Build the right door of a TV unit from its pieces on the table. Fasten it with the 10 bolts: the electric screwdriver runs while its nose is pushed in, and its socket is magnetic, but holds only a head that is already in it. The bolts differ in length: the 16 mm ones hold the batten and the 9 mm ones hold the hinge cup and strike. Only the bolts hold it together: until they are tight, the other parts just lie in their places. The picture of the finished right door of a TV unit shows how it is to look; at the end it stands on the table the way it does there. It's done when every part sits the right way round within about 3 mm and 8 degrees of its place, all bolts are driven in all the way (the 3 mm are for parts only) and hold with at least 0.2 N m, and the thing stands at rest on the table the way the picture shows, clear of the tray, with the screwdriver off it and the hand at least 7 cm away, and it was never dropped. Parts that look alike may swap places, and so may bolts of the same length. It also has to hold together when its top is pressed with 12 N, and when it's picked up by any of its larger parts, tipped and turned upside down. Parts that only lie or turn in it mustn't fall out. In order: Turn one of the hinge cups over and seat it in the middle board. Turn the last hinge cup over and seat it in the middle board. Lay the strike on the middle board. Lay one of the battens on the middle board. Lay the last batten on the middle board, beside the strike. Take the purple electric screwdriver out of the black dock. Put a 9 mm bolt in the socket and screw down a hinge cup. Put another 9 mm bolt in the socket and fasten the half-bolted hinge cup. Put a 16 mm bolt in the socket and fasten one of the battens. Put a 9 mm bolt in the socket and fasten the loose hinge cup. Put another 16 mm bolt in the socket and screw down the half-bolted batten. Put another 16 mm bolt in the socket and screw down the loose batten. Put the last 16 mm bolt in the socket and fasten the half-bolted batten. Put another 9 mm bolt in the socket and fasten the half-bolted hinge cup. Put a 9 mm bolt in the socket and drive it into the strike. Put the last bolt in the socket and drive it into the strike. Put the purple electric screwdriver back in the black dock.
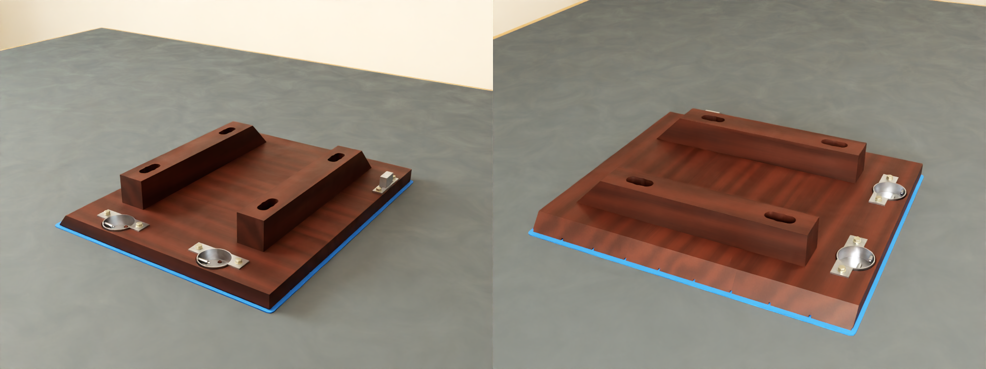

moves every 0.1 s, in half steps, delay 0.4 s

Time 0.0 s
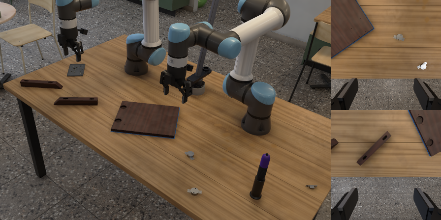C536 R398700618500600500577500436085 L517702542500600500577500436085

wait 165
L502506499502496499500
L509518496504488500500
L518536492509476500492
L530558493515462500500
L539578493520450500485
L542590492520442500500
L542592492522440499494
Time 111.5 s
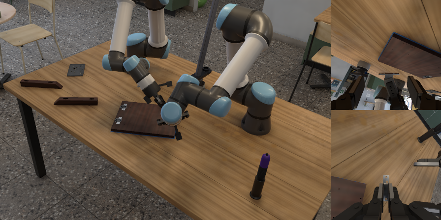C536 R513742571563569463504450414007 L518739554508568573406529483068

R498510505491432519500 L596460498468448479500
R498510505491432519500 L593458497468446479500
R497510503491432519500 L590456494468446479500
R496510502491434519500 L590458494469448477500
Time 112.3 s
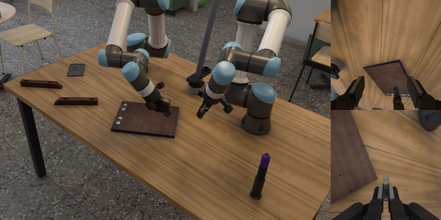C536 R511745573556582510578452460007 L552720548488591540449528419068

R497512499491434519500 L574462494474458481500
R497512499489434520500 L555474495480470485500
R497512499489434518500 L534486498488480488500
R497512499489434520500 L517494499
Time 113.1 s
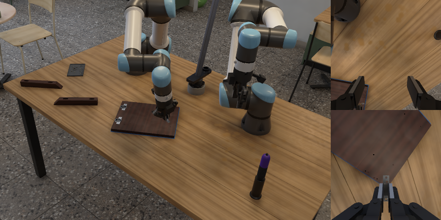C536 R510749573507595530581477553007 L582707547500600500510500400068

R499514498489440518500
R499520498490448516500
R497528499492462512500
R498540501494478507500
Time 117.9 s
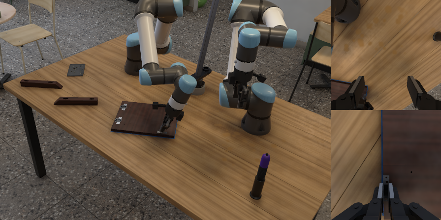C536 R506767572465594506514499599007 L582707547500600500509500400068

R500506500
R500508500
hold
R500504500500500500514
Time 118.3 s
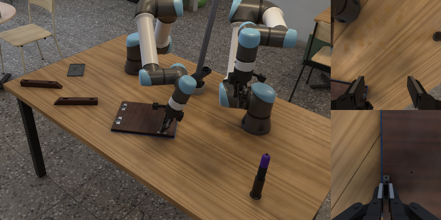C536 R506768572465594506514499599007 L582707547500600500509500400068

R500504500500500500513
hold
hold
hold
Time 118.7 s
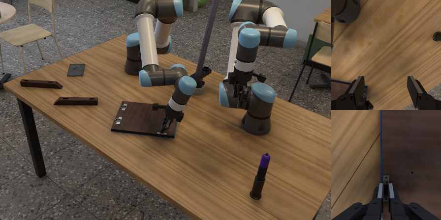C536 R506769572465594506514499599007 L582707547500600500509500400068

hold
hold
hold
hold
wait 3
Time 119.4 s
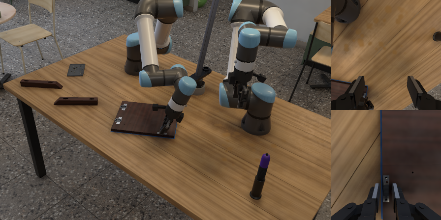C536 R506769572465594506514499599020 L582707547500600500509500400068

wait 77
R500496500
R504490498
R507476497
R512456497
R506442499500504500500
R492440510497514499500
R469446523496530500503
R445460534492546502500
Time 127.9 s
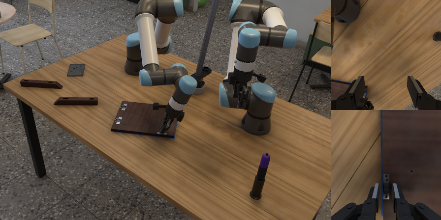C536 R507767572465594506514499599020 L582707547500600500509500400068

R424474541489556501500
R411484545489564501503
R405488548489568501506
R403492551489568501500
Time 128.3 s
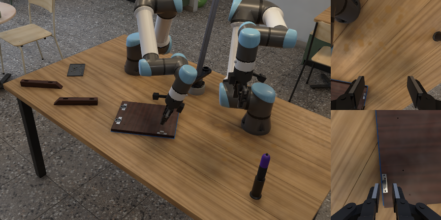C536 R505754574466594507525502597024 L582707547500600500509500400068

R403490553489566501503
R407486551489566501500
R412484549489566501500
R411486550489568501500
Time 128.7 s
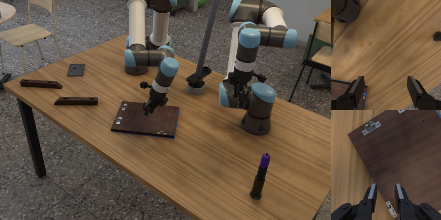C536 R487750584471595514565509575029 L582707547500600501509501400068

R412488549489566501505
R409488551490566502500
R409488551490566502503
R409486551489566501500
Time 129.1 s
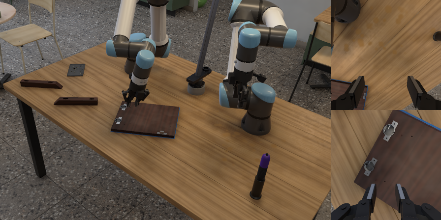C536 R466747596479596517593515533032 L582707547500600501509501400068

R410486552489566501503
R410484552490566502500
R408482553490566502503
R405482552487566501500
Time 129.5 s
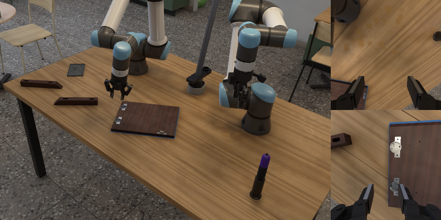C536 R447745607488598518597516482040 L582707547500600501509501400068

R406484550487566501500
R412486547489566501500
R412486547490566502505
R413488546490562502500
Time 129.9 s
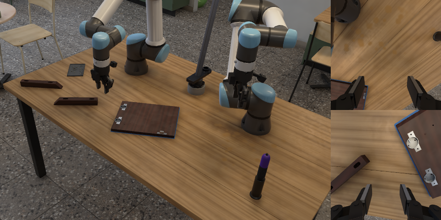C536 R430742617494599514580513441046 L582707547500600501509501400068

R427490538492550502500
R447492529494538501500
R470494516496524502500
hold
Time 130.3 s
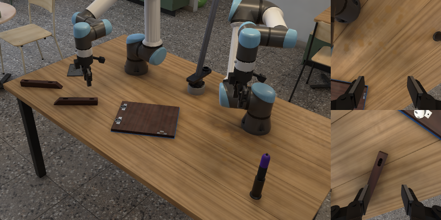C536 R408738630499600505535505407051 L582707547500600501509500400068

R498500501
hold
hold
R500500500
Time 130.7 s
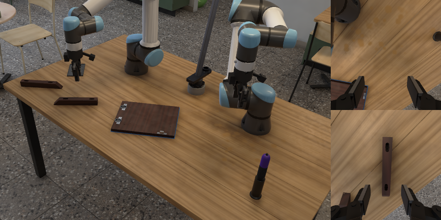C536 R396736636500600500506500400051 L582707547500600500509500400068

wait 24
R500502500
R497514497
R496530495
R499552498
R502568499
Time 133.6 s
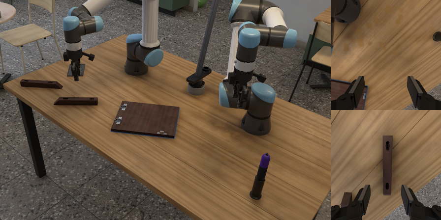C536 R396736637499600500505500400051 L582707547500600500509500400068

R501580497
R500586496
R500582496
R501574497
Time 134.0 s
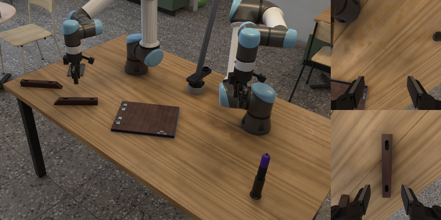C536 R395743636500600500505500400051 L582707547500600500509500400068

R500564500
R501554502
R501540502
R502530499
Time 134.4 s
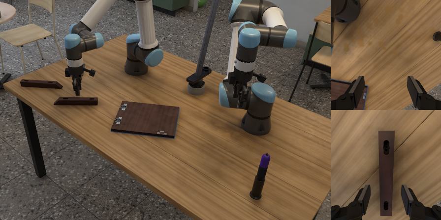C536 R395760635500600501505501400051 L582707547500600500509500400068

R499516498
R497508499
R498504501
hold
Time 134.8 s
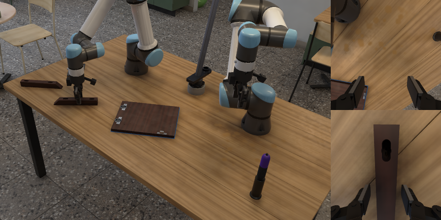C536 R396772636500600500505500400051 L582707547500600500509500400068

hold
R500500500500500500469
hold
hold
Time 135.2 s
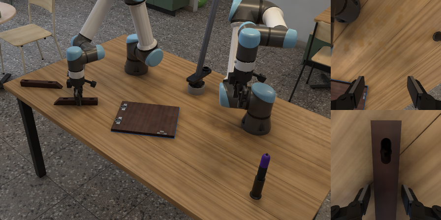C536 R395774635499600500505500400051 L582707547500600500509500400068

hold
R500500500
hold
hold
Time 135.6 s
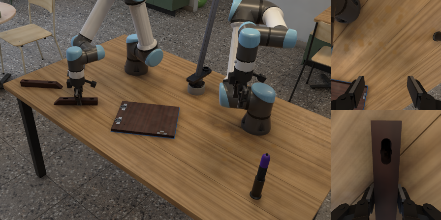C536 R395774635499600500505500400029 L582707547500600500509500400068

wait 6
R500498500
R502492499
R502480499
R503464501
R504450500500496500500
R514444496500486500500
R527454492500472500500
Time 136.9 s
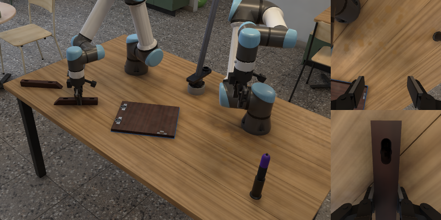C536 R395774635500600500505500400029 L582707547500600500509500400068

R543468489500458500500
R555482490502446499500
R565488488502438499500
R569492488499434498500
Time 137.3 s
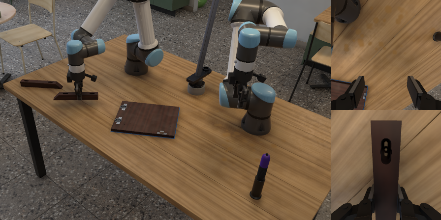C536 R397765635499600500510500401029 L582707547500600500509500400068

R569494488499436498500
R573494486500434500500
R575494486500434500500
R573494486499436498500
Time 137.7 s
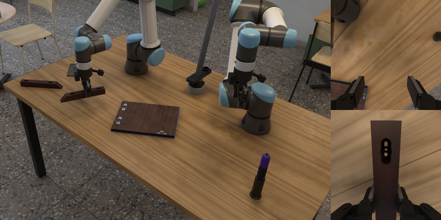C536 R408760633499600500547501412029 L582707547500600500509500400068

R569494488499434498500
R569494488500434500500
R571494487500434500500
R570492485499436498500
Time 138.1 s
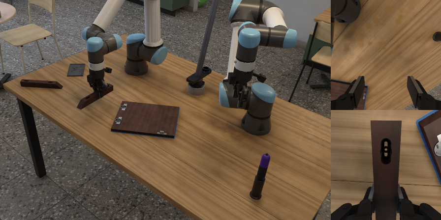C536 R424759630499600500584501445029 L582707547500600500509500400068

R568492486499434498500
R567494487499436498500
R569494488499434498500
R571492487500434500500
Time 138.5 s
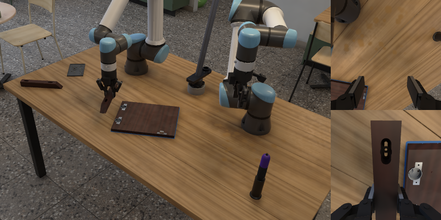C536 R439757627499600500600501492029 L582707547500600500509500400068

R568492486500434500500
R568492484499434498500
R568494484499436498500
R569494484499434498500
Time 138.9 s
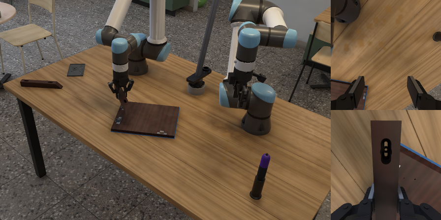C536 R454756624500600500591500541029 L582707547500600500509500400068

R568496484500436500500
R562500487500442500500
R552508489499452498500
R537522494501468497500
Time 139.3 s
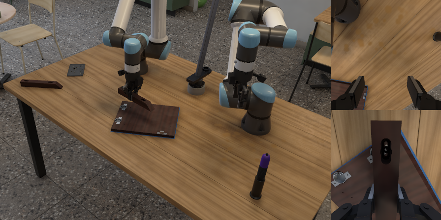C536 R469754620499600499561501580029 L582707547500600500509500400068

R522534496499484498500
R513540499499494498500
R504532500
R500520500
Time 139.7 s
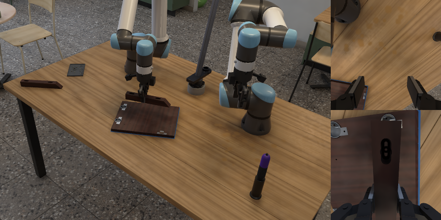C536 R483755617499600500520500598029 L582707547500600500509500400068

R499508498
hold
hold
hold
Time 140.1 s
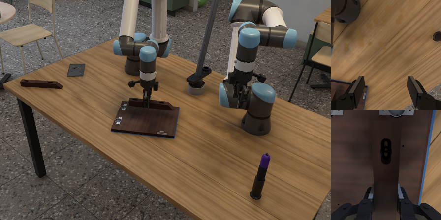C536 R486762616500600500513500599029 L582707547500600500509500400068

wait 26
R501500502
R500504509
R499508518
R500512529501498502500
R501514535
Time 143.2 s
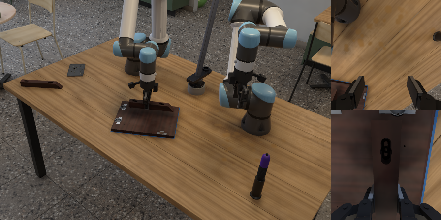C536 R486764616500600500513500599029 L582707547500600500509500400068

R501514530
R502512519
R502510508
R501508502
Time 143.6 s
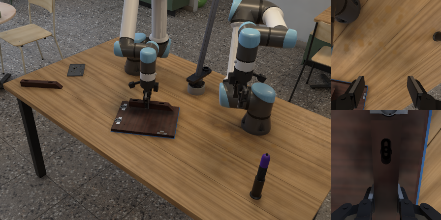C536 R486766621500600500512500599029 L582707547500600500509500400068

R500506500
R500504500
R500504500
R500506500
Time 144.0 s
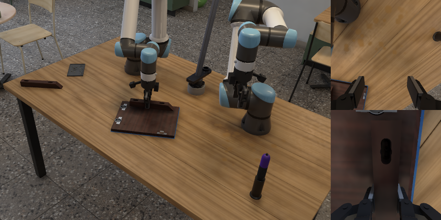C536 R486768624499600500512500599029 L582707547500600500509500400068

R501506502
R501506502
hold
R500502500500500500515
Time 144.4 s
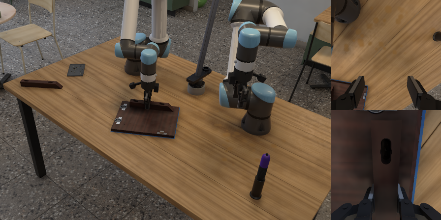C536 R486769624500600500512500599029 L582707547500600500509500400068

R500502500500500500513
hold
hold
hold
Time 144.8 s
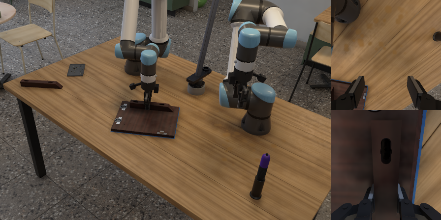C536 R487770625500600500512500599029 L582707547500600500509500400068

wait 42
R500496500
R500490500
R498478501
R497458499
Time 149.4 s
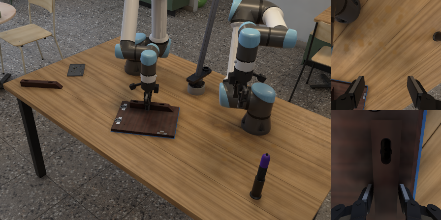C536 R487771625500600500512500599042 L582707547500600500509500400068

R493444499500502500500
R484440503501510502500
R467444511501520502500
R441460520502534499500
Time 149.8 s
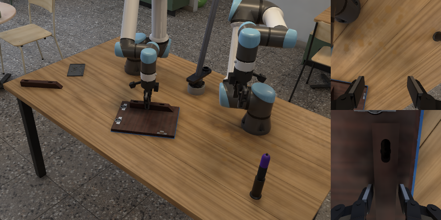C536 R486767625500600500512500599042 L582707547500600500509500400068

R418472527502546499504
R407480532500552500500
R405484533501554502497
R403490533503556501500
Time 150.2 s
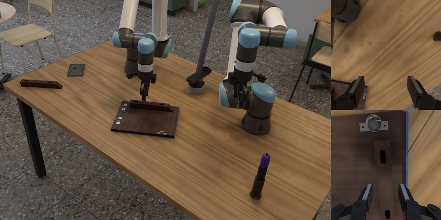C536 R481755626499600499523501597042 L582707547500600501509500400068

R400492532503558501500
R402490532501558502500
R405488533501558502500
R400488537501558502500
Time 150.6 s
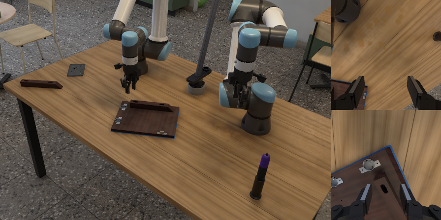C536 R461751633500600500559500581043 L582707547500600501509501400068

R400490537501556502500
R401492534503558501505
R401492534503558501503
R399492535502558504500
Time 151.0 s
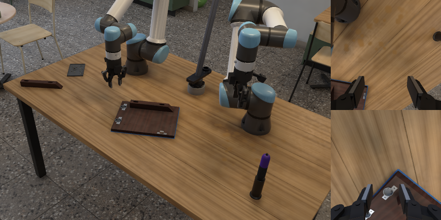C536 R440748641501600499588500548044 L582707547500600500509500400068

R399490533502558504500
R403488529501556502500
R404488526501556502500
R403490529503558501500
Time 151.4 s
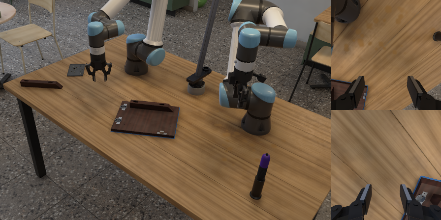C536 R419746649501600500600499508046 L582707547500600500509500400068

R402490532503558501505
R400490531501558502500
R397492530501556502500
R399490533501556502500
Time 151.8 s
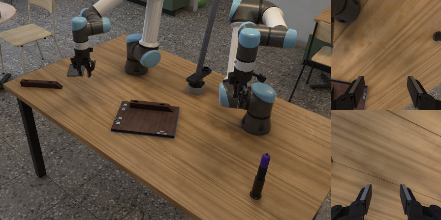C536 R398744656500600500594500465047 L582707547500600500509500400068

R402488536501556502500
R405486537501558502500
R402488536500558500500
R404488531499558503500
